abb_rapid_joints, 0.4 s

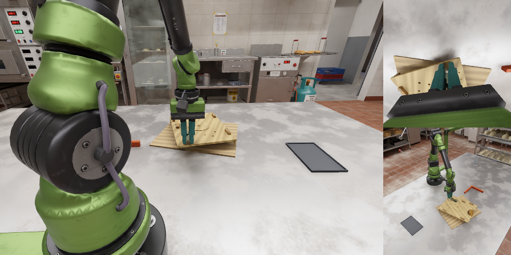R joints 32 19 11 125 -17 43 -30, 308 -123 50, 0 0 -100, -4 100 0, 11. Camera -174 -122 314, 90 -2 -43, -3 -100 -1
MoveAbsJ [32.2,19.0,11.4,124.8,-16.9,42.7,-30.5], vmax, fine, tool0;
g_MoveTo 11.2;

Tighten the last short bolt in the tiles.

MoveAbsJ [32.2,19.2,11.3,124.6,-16.9,42.7,-30.5], vmax, fine, tool0;
g_MoveTo 8.2;
